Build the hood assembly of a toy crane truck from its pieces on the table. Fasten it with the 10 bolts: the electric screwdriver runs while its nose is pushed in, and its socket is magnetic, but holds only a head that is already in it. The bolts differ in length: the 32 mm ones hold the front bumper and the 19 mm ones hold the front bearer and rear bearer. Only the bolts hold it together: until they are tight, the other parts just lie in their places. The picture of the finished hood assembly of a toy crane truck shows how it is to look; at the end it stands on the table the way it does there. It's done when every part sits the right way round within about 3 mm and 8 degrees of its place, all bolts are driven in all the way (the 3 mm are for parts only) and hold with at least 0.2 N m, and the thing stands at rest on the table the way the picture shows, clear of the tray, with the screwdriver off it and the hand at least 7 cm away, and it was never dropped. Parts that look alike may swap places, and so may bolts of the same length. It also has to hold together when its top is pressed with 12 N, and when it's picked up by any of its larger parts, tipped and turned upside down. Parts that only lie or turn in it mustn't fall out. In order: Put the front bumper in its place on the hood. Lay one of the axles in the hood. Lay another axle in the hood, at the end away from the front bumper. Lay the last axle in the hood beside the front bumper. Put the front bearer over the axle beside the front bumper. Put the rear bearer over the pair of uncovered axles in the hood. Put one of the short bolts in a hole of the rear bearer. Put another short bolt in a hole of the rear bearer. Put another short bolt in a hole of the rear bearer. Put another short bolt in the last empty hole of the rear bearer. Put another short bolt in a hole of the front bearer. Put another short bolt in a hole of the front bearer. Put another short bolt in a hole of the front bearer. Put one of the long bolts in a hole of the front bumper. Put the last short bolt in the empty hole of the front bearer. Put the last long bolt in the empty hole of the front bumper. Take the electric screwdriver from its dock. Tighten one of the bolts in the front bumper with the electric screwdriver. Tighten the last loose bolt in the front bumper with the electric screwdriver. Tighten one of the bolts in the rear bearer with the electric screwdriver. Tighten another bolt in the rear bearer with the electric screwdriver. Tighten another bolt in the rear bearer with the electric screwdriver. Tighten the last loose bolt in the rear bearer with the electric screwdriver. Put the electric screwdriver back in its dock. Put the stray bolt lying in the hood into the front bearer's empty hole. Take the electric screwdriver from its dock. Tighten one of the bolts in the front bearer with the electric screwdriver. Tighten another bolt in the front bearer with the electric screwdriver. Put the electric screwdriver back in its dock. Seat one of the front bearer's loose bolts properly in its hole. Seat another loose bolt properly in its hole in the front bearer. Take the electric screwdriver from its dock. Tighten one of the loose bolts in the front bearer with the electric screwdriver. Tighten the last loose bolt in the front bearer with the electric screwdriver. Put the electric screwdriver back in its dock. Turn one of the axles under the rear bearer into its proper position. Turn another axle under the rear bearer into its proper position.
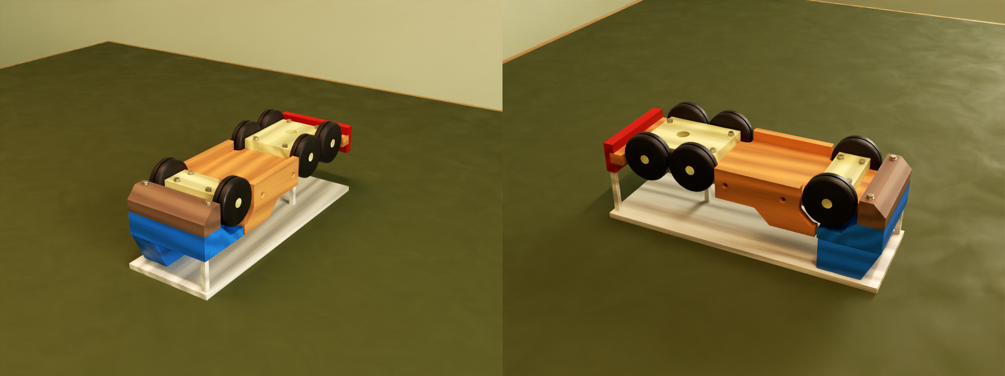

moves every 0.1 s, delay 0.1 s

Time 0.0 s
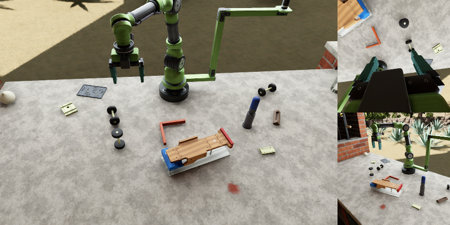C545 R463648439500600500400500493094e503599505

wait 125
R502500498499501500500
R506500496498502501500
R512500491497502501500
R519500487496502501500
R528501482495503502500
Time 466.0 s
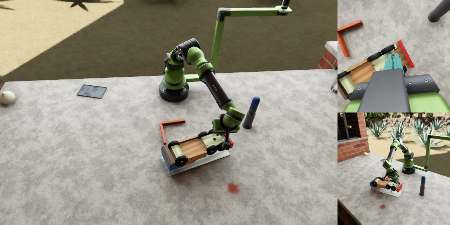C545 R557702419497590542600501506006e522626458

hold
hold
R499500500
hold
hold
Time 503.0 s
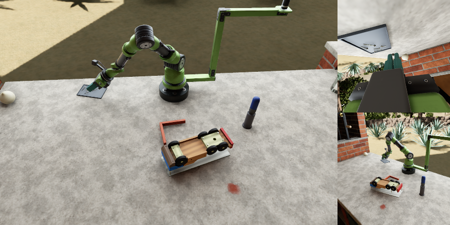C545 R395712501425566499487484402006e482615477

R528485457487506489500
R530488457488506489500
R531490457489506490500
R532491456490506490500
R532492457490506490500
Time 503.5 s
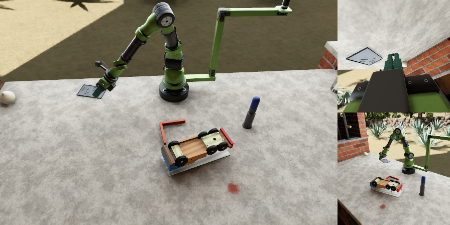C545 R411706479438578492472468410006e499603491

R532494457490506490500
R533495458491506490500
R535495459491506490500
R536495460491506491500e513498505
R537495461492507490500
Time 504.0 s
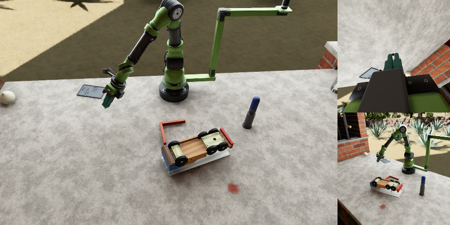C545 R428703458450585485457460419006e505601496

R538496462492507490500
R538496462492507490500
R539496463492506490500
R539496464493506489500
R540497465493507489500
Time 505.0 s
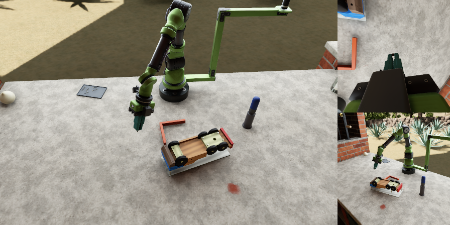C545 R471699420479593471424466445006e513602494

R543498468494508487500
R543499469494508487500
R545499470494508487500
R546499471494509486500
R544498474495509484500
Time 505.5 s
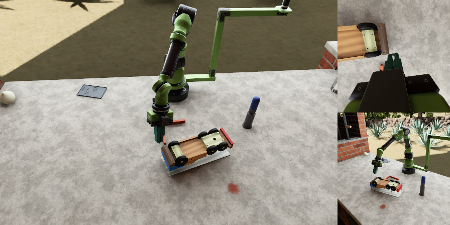C545 R497698401497593462409482463006e519605486

R540498478495509484500
R528502484496508487500
R515508491497505490500
R506511497498503494500
R501511500
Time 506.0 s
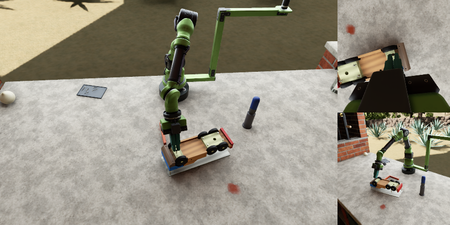C545 R510701394512589456403501475006e519607482

R500507501
hold
hold
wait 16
R500501500
R500502500
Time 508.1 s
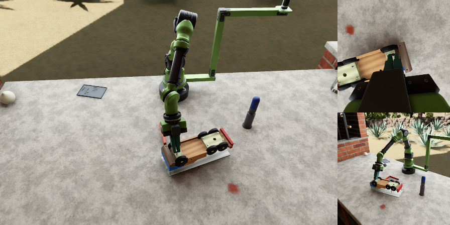C545 R510703394512589456403501476006e519607482

R500503500
hold
R500501500
R500502500
R500503500
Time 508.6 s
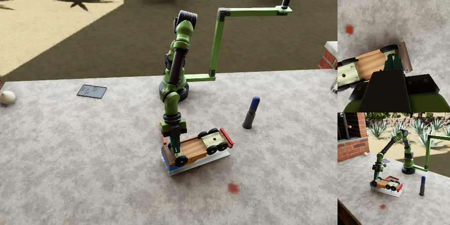C545 R510704394512589456403501476006e519607481

R500504500
R500503500
R500502500
hold
hold
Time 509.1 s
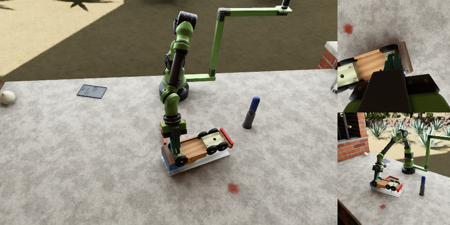C545 R510705394512589456403501476006e519608480

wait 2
Re490499500
R500500500500500500514
R500499499500500500504
hold
R500500500
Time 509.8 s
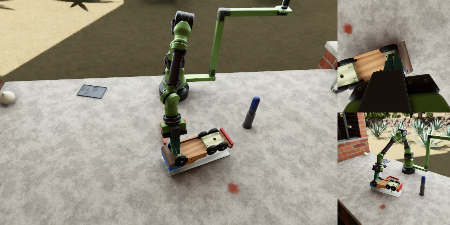C545 R510705394512589456403501476013e517607480

hold
hold
hold
hold
hold
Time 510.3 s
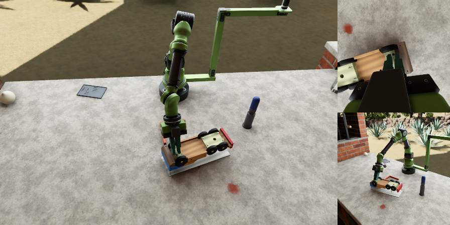C545 R510705394512589456403501476010e517607480

hold
hold
hold
hold
hold
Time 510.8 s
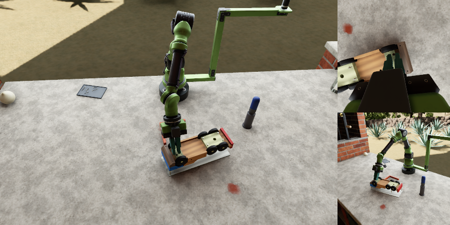C545 R510705394512589456403501476010e517607480

hold
hold
hold
hold
hold
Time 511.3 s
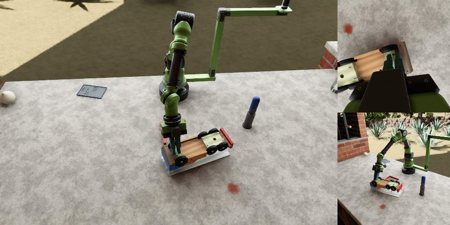C545 R510705394512589456403501476010e517607480

hold
hold
hold
hold
hold
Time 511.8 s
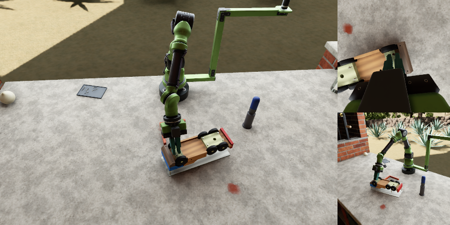C545 R510705394512589456403501476010e517607480

hold
hold
hold
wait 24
R500498500
R499494501
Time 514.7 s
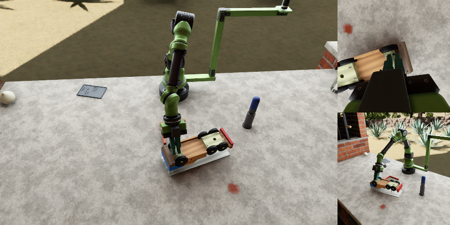C545 R510705394512589456403501476010e517607481

R495491502500500501500
R488488503499500503500
R475490502499501506500
R460496501499502510500
R449501500498502513500
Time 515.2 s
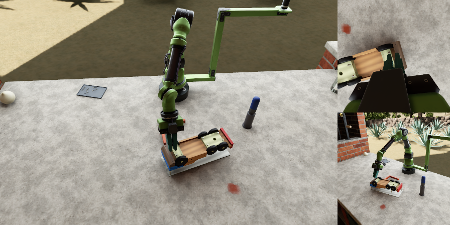C545 R502700395506589455403494476010e516606483

R445504502498501515500
R444504505499501516500
R445503507500501516500
R444503509500501515500
R444503511501501516500
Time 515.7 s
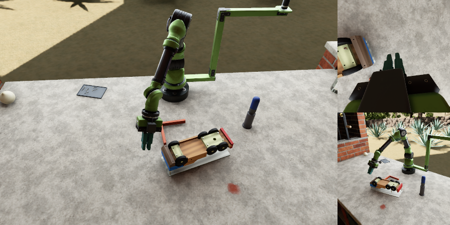C545 R473702397480586453408467478010e513607480

R445502514502500516500
R446501516502500516500
R446499518502500516500
R447498520503499516500
R449497522505499516500
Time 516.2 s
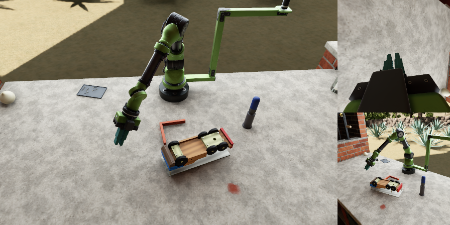C545 R444702405456578456421443477010e508609477

R450497525505499516500
R452497526506498516500
R452496528507497516500
R453495529507497516500
R456496532508497516500e487505494
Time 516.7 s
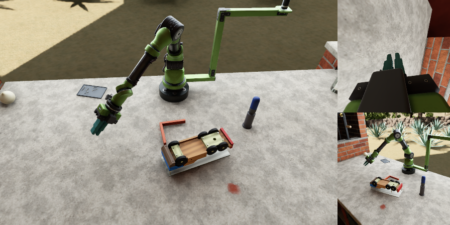C545 R420701418438568461440427468010e504611474

R458496534509497516500
R460495536510496516500
R462495538512495516500
R463496540513495515500
R466497542513494515500
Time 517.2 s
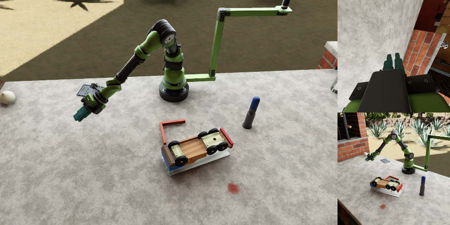C545 R395698439422553467468421448010e495615471

R469497544514494514500e479507499
R472498547516493514500
R475500548517492513500
R480504549518491512500
R485506550519490511500
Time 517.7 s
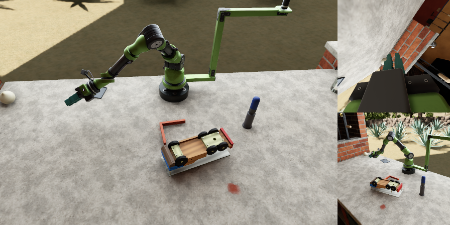C545 R380697463414541469496435424010e482620470

R490508551519490509500
R496511550519489508500
R502513550520488506500
R507515549519487505500
R513518547518487503500
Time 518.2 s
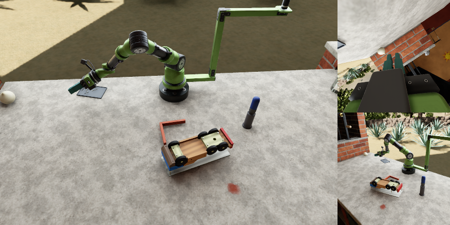C545 R377702488414539466519464409010e470625473

R518521545517487501500
R522523541516487500500
R525523538514488499500e474521512
R525522533511489498500e476529503
R523520526509491497500e479532500
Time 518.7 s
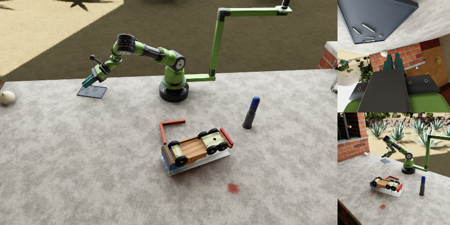C545 R387713511422549460542493409010e455634480

R518516518506493498500e484526500
R511510511503496499500e490518500
R506506506502498499500
hold
hold
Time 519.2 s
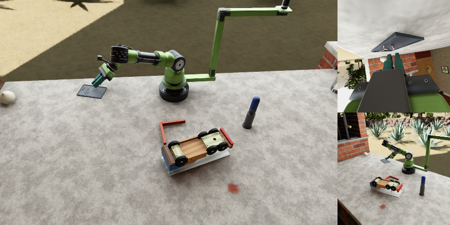C545 R395721520429556457552500414010e448646481

R500500499
hold
hold
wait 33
R498501499
R494501497
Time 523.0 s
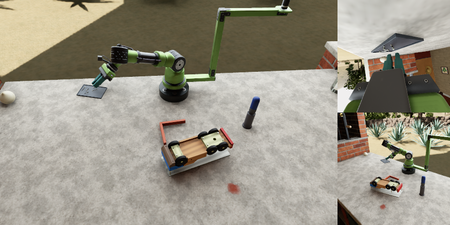C545 R395721520429556457552500414010e448646481

R489502494
R485504491
R482505489
R481505489
R485506491500501500500
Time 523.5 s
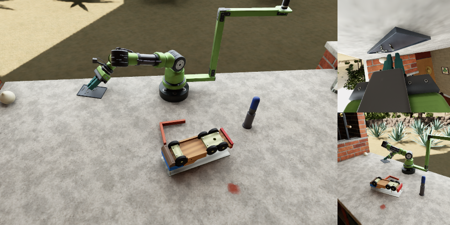C545 R387723515429556457552500414010e448649477

R491507494
R497506497
R500503497
R502501497
R502500497
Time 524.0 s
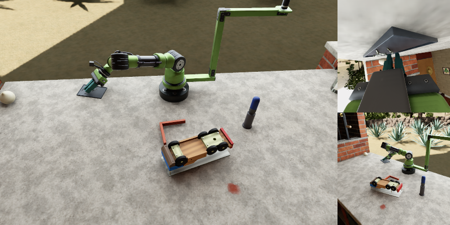C545 R385725513429556458551500414010e449651476

R502500497
R502500496
R502497497
R502493499500500500505
R508491502500505501500
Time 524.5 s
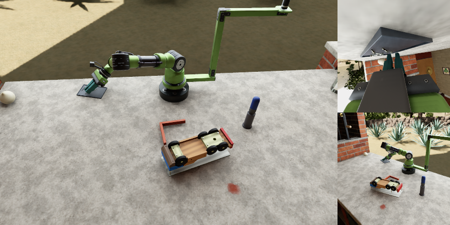C545 R386724511428556458551500414010e450650475

R517493506499512502500e514494486
R524496508499515503500
R525498509499515503497
R520499508498512503500
R513499505498509503500
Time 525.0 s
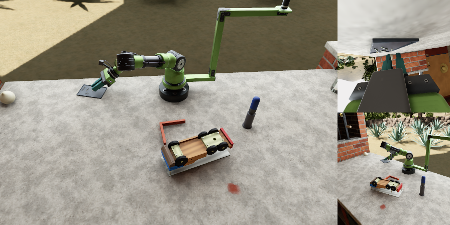C545 R397721515418551475529500404015e457646468

R507499502499505502500
R503500501500502500500
hold
hold
hold
hold
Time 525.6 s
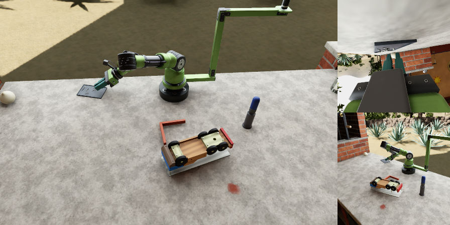C545 R399721516416550479525500403012e458645467

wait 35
R497501499
R493501498500498500500
R488502496500496500500
R482503495500495500500
R478504494500494500500
